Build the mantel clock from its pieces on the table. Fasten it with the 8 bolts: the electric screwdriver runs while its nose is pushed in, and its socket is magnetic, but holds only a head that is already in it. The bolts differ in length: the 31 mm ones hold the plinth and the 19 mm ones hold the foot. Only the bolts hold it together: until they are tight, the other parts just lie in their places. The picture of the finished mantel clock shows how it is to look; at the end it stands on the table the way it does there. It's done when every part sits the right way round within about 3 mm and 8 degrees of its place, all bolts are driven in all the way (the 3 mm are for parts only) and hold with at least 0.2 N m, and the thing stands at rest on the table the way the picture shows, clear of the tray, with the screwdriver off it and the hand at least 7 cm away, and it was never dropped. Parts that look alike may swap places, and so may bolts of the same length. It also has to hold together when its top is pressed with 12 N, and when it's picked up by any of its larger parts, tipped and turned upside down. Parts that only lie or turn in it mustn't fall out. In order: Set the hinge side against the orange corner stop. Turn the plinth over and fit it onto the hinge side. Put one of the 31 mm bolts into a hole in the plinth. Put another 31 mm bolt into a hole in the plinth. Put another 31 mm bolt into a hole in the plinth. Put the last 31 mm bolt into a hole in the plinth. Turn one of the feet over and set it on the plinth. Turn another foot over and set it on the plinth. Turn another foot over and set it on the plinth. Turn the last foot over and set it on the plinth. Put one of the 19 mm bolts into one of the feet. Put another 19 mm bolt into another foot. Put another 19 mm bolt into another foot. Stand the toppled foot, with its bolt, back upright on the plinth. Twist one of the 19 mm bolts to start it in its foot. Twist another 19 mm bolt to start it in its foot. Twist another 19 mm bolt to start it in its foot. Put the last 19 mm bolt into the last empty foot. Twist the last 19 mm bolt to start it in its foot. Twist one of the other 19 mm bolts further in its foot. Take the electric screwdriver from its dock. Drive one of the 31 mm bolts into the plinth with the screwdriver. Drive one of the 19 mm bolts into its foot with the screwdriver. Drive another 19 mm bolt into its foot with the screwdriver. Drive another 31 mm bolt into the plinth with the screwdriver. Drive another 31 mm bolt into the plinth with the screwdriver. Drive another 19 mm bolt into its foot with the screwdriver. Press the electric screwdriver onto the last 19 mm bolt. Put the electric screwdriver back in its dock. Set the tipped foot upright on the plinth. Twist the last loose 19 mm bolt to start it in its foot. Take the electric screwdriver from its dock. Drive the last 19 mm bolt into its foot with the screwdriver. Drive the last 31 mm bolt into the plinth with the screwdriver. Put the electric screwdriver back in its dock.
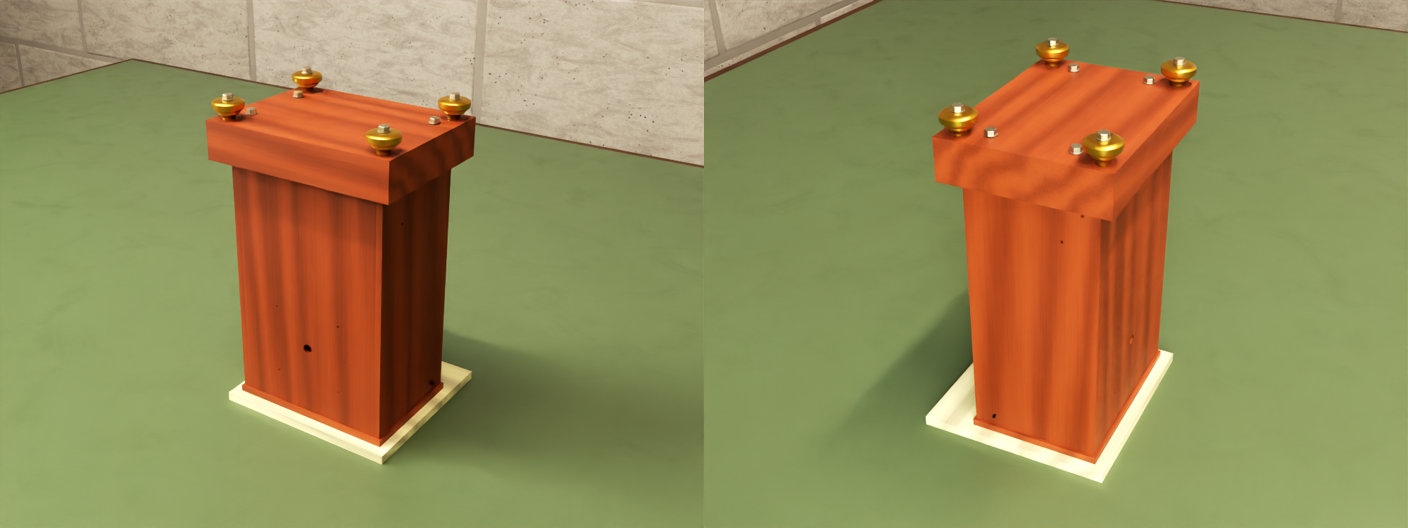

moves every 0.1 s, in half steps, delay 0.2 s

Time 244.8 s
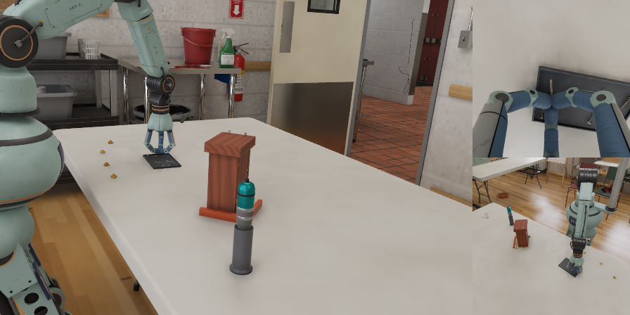C516 R441616641499600505509505401000t500492632i507505632m493504632e416479600

hold
hold
Rm507497495
hold
hold
hold
hold
Rt500503498
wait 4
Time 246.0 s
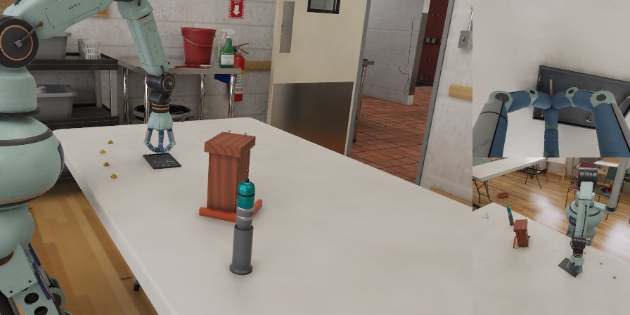C516 R441616641499600505509505401000t500492632i507504632m493504632e416479600

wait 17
Ri493497495
hold
hold
hold
hold
hold
hold
hold
hold
hold
hold
hold
hold
hold
hold
hold
R502498499
R505486491499506503500
R509472481498512505500
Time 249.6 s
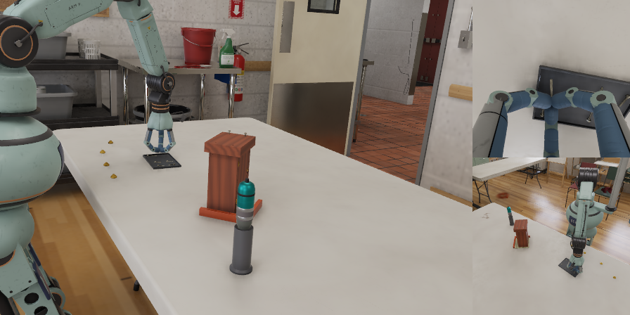C516 R441616641499600505509505401000t500492632i507505632m493504632e416479600

R518464466497520508500
R524462455497526512500
R528464449496532515500
R532462447496534515500
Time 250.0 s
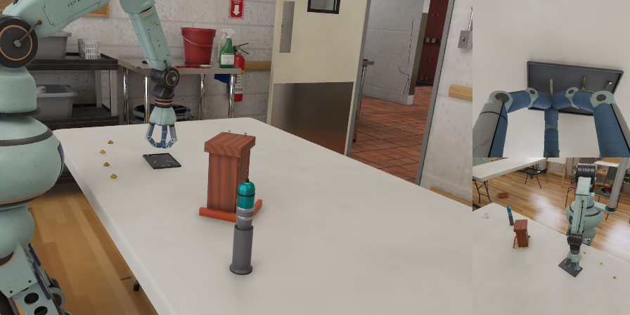C516 R445609634494600504494504400000t500492632i507505632m493504632e419474594

R534458446496532515500
R534458446496532515500
R534458448498534516500
R531458450498534516500
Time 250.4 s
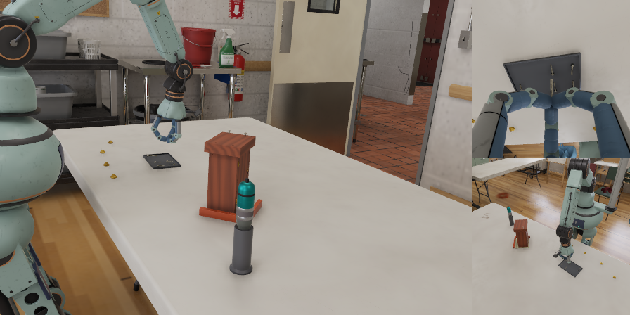C516 R451600622483599504469499405000t500492632i507505632m493504632e424468585

R527460451500534515500
R527462451500532515500
R529462451501532517500
R530462448503532516500t500503499
